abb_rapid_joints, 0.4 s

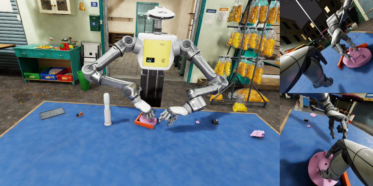R joints 43 50 -71 119 51 -42 37, 501 -50 29, -24 21 -95, 66 75 0, 27, tips 14 21 134, 17 81 135, 7 47 79, -11 43 70. L joints 37 44 -49 103 94 -34 -42, 604 43 65, 12 -48 -87, -21 84 -50, 32, tips 13 -18 134, 16 -84 135, 7 -47 80, -11 -43 71. Torso joints 714. Base. Camera 1386 -119 628, -90 0 -43, -2 100 5
T_ROB_R: MoveAbsJ [43.2,49.8,-71.2,119.3,50.7,-42.4,36.6], vmax, fine, tool0;
T_ROB_R: g_MoveTo 27.0;
T_ROB_R: Set_thumb [13.7,20.8,133.7];
T_ROB_R: Set_index [16.7,80.5,134.9];
T_ROB_R: Set_middle [6.6,47.4,78.6];
T_ROB_R: Set_ring [-10.6,42.9,70.5];
T_ROB_L: MoveAbsJ [36.7,43.5,-48.6,103.2,94.3,-33.6,-42.2], vmax, fine, tool0;
T_ROB_L: g_MoveTo 31.9;
T_ROB_L: Set_thumb [13.2,-17.6,134.0];
T_ROB_L: Set_index [16.3,-84.1,135.3];
T_ROB_L: Set_middle [6.7,-47.2,80.2];
T_ROB_L: Set_ring [-11.0,-43.1,71.5];
Set_torso [713.5];
Set_base [0.0,0.0,0.0];

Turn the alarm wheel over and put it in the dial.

T_ROB_R: MoveAbsJ [43.1,49.7,-71.2,119.2,50.6,-42.3,36.6], vmax, fine, tool0;
T_ROB_R: g_MoveTo 32.6;
T_ROB_R: Set_thumb [12.7,15.8,134.7];
T_ROB_R: Set_index [16.0,82.4,135.7];
T_ROB_R: Set_middle [6.6,47.2,80.7];
T_ROB_R: Set_ring [-10.6,43.0,71.7];
T_ROB_L: g_MoveTo 31.7;
T_ROB_L: Set_thumb [13.0,-18.3,133.9];
T_ROB_L: Set_index [16.0,-84.2,135.3];
T_ROB_L: Set_middle [6.7,-47.2,79.5];
T_ROB_L: Set_ring [-11.0,-43.0,71.6];
Set_base [0.0,-0.1,0.0];
